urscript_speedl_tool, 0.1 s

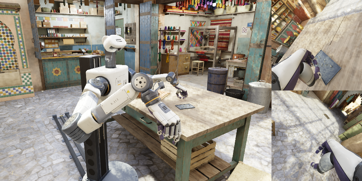R 115 357 596, 0 100 0, 78 0 -63, 21, tips 15 22 125, 15 72 125, 7 43 75, -10 40 66, -21 39 59. L 403 534 1552, 0 100 1, -100 0 0, 0, tips 18 -35 106, 19 -58 107, 6 -43 74, -10 -40 66, -21 -39 59. Base. Camera 609, 0 28 96, 100 1 0

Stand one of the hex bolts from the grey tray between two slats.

speedl(in_tool([0.000, 0.000, 0.000, 0.00, 0.00, 0.00]), a=5) # right
rq_move(200) # right
set_thumb([0.000, 0.000, 0.000]) # right
set_index([0.000, 0.000, 0.000]) # right
set_middle([0.000, 0.000, 0.000]) # right
set_ring([0.000, 0.000, 0.000]) # right
set_little([0.000, 0.000, 0.000]) # right
speedl(in_tool([0.008, -0.031, 0.000, -0.01, -0.01, 0.68]), a=5) # left
rq_move(255) # left
set_thumb([0.000, 0.000, 0.000]) # left
set_index([0.000, 0.000, 0.000]) # left
set_middle([0.000, 0.000, 0.000]) # left
set_ring([0.000, 0.000, 0.000]) # left
set_little([0.000, 0.000, 0.000]) # left
set_base([0.000, 0.000, 0.00])
